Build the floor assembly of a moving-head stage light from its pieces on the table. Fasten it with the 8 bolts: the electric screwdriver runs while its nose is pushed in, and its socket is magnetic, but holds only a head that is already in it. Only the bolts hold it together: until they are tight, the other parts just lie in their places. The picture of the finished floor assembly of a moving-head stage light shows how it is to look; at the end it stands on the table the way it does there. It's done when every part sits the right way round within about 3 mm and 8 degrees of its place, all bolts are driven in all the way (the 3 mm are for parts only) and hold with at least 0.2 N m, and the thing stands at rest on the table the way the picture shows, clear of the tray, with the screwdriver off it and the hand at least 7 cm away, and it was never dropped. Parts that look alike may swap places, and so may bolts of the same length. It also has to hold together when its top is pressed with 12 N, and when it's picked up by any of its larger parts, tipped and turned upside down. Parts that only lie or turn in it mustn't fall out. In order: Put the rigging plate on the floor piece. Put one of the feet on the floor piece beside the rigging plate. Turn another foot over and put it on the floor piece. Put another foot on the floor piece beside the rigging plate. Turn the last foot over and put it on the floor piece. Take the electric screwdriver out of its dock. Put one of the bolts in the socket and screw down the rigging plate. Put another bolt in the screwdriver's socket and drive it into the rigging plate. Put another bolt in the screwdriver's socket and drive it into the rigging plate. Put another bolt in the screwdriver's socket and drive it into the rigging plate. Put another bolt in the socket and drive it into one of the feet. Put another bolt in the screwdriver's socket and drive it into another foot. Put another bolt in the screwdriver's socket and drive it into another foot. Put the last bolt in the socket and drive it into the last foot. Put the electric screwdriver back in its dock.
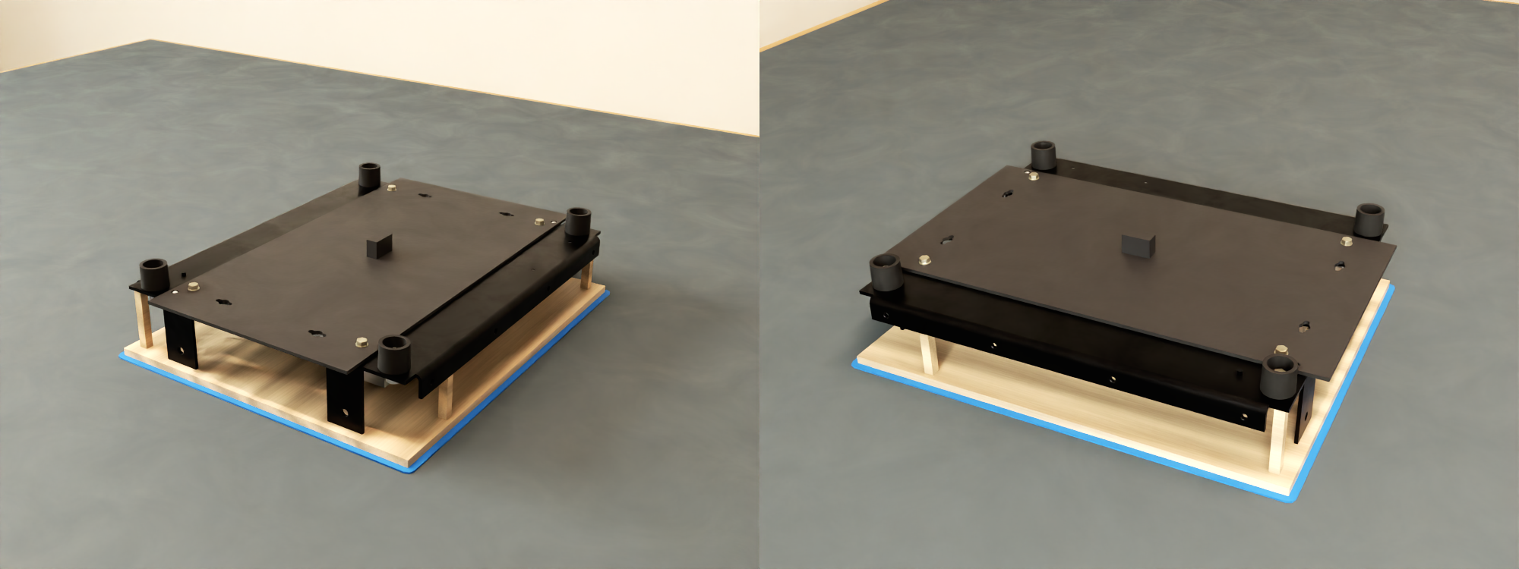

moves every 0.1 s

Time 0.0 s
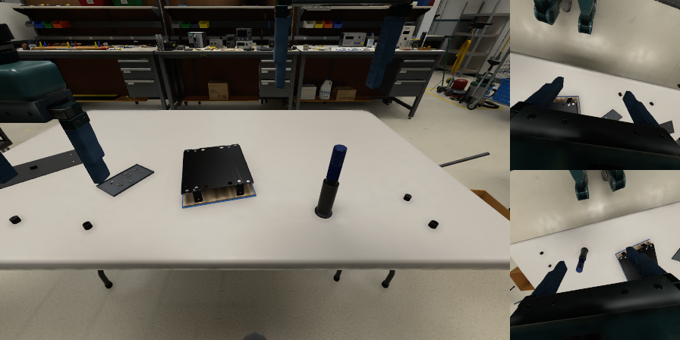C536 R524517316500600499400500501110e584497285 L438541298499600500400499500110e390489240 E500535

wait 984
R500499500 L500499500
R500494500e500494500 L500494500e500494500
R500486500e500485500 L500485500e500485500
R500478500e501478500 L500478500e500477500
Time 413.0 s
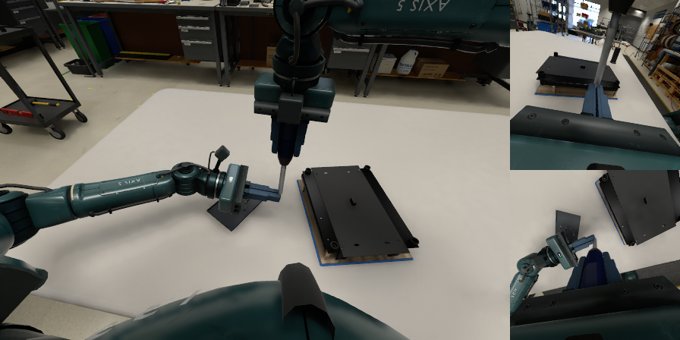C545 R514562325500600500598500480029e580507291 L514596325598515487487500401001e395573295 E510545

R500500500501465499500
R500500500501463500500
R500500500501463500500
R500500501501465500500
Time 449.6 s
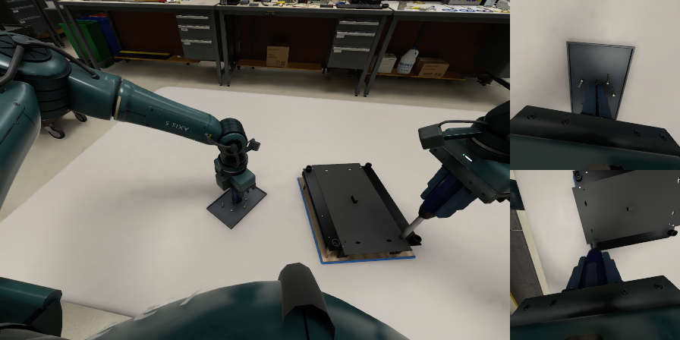C545 R579578306499600500492500600029e629539252 L487621340500600500565500424002e425527320 E510545

hold
R500505501
hold
hold
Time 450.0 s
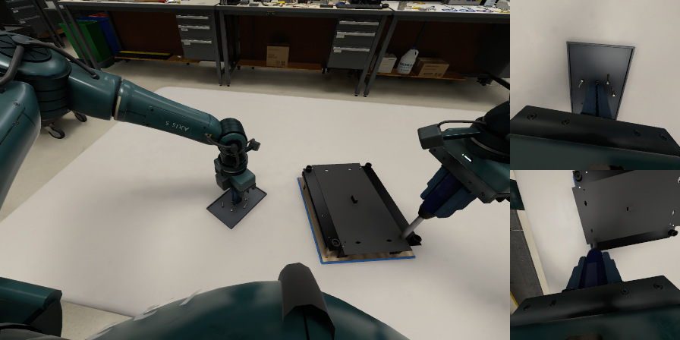C545 R579578306499600500492500600029e629539252 L487621340500600500565500424002e425527320 E510545

hold
hold
R500505500
hold
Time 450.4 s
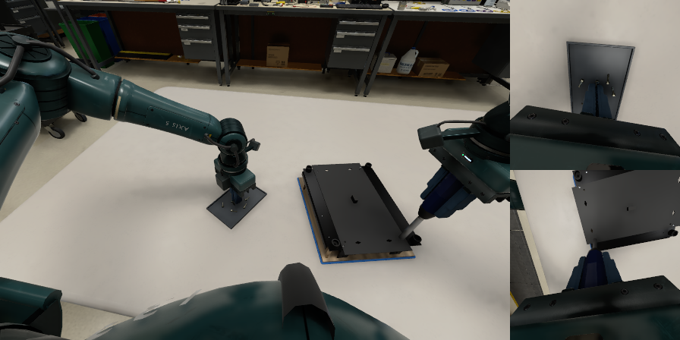C545 R579578306499600500492500600029e629539252 L487621340500600500565500424002e425527320 E510545

hold
hold
hold
R500505500
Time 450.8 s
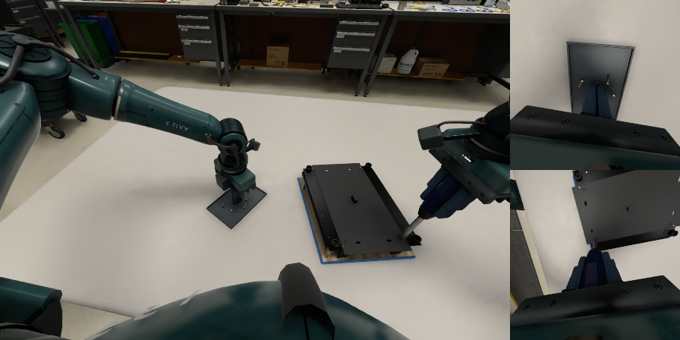C545 R579578306499600500492500600029e629539252 L487621340500600500565500424002e425527320 E510545

hold
hold
hold
hold
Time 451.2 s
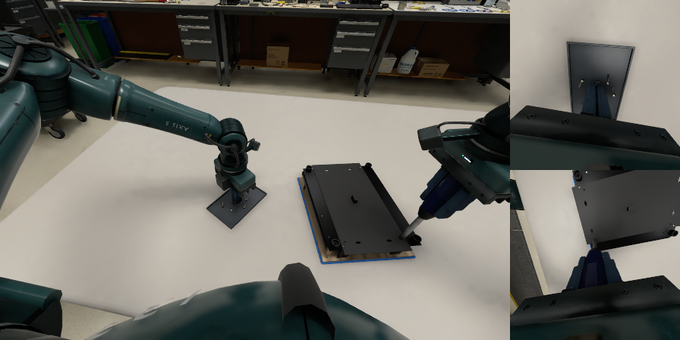C545 R579578306499600500492500600029e629539252 L487621340500600500565500424002e425527320 E510545

R500505501
hold
R500505500
hold
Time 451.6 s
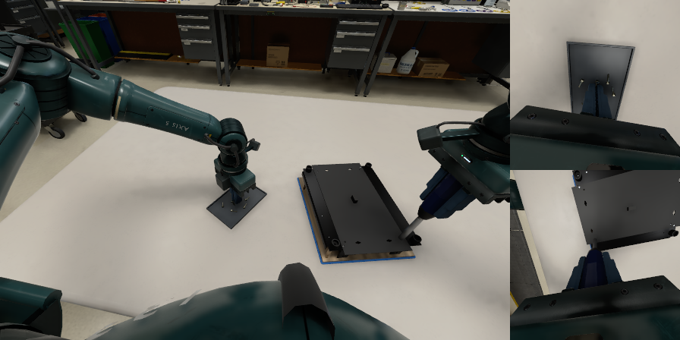C545 R579579306499600500492500600029e629539252 L487621340500600500565500424002e425527320 E510545

hold
hold
hold
hold
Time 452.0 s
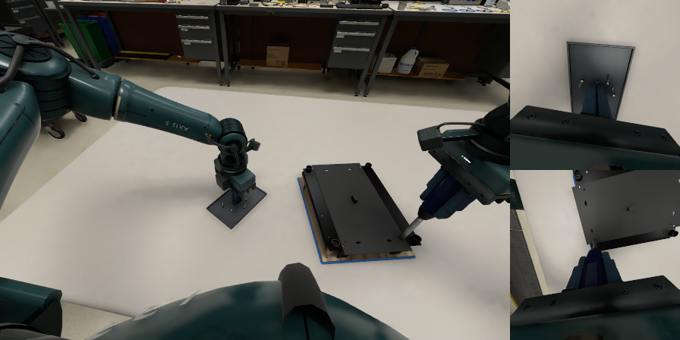C545 R579579306499600500492500600029e629539252 L486621340500600500565500424002e425527320 E510545

R500505501
hold
hold
R500505500
